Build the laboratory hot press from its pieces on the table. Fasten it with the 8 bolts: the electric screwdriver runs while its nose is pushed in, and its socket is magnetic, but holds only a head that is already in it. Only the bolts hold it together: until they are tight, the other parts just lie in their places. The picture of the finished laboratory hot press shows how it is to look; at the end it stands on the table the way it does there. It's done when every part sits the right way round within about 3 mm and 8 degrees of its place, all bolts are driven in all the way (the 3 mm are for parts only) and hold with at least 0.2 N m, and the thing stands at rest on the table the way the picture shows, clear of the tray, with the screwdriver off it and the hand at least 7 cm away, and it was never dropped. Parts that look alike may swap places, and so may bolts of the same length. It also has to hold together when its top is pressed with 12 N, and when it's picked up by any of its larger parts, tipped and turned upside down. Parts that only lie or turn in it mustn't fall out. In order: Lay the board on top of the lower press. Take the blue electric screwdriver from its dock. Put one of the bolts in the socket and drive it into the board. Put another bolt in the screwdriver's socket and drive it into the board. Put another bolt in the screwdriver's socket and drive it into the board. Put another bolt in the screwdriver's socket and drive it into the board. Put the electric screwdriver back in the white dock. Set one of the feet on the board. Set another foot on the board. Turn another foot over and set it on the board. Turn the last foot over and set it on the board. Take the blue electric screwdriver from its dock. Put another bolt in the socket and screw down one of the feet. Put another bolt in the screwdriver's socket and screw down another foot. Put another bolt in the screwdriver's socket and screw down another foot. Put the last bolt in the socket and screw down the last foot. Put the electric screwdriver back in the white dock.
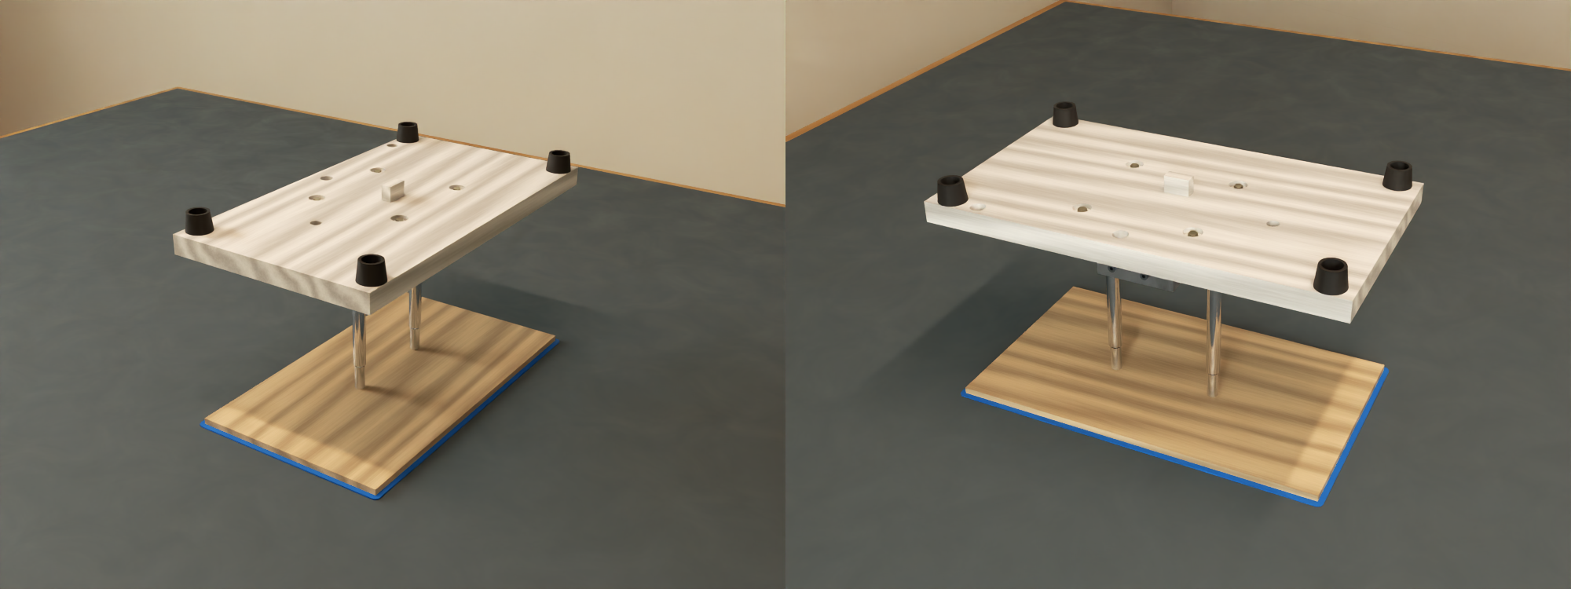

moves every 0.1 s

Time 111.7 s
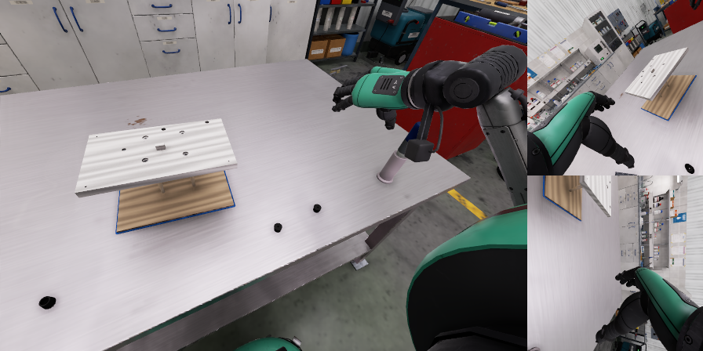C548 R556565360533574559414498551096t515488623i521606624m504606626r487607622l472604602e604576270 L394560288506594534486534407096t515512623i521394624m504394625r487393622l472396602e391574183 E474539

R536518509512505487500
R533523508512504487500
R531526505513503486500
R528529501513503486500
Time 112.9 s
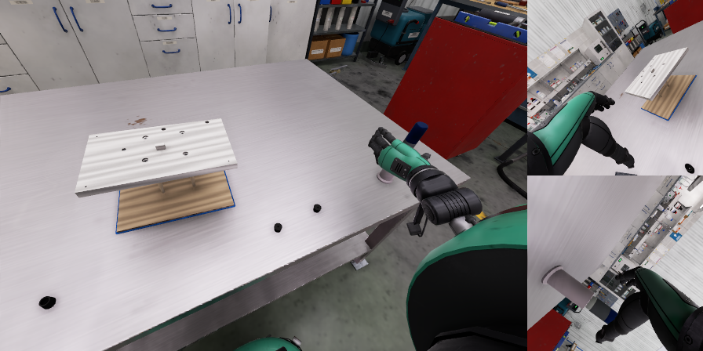C548 R590589364557512581418513556096t515488623i521606624m504606626r487607622l472604602e595583229 L394560288506594534486534407096t515512623i521394624m504394625r487393622l472396602e391574183 E474539

R511500509
R506499506
hold
R500500500
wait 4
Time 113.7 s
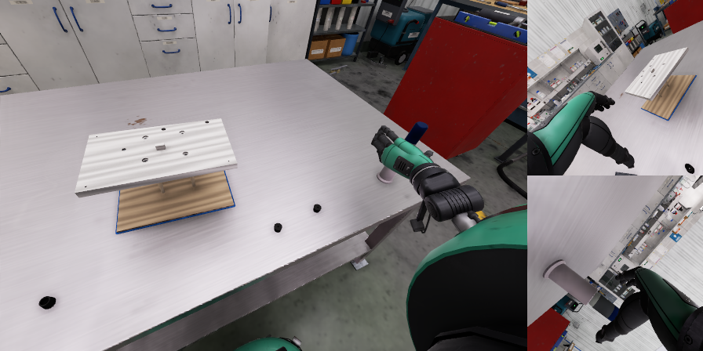C548 R593589366557511581418513556096t515488623i521606624m504606626r487607622l472604602e597582231 L394560288506594534486534407096t515512623i521394624m504394625r487393622l472396602e391574183 E474539

hold
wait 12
R507500505
R516502511
R522503516
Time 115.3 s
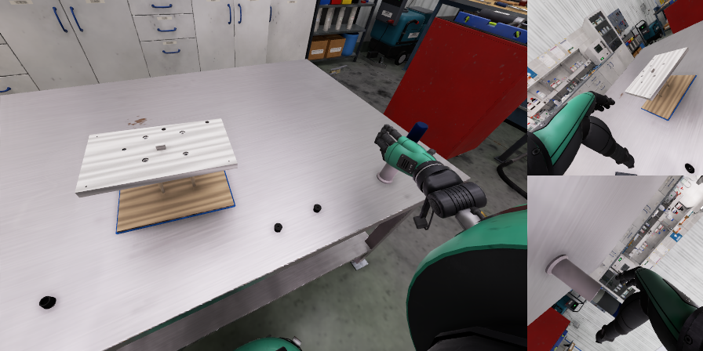C548 R597590369557511581418513556096t515488623i521606624m504606626r487607622l472604602e599581233 L394560288506594534486534407096t515512623i521394624m504394625r487393622l472396602e391574183 E474539

R524503518501500501500
R522502517
R518501515500500500500
R513501512
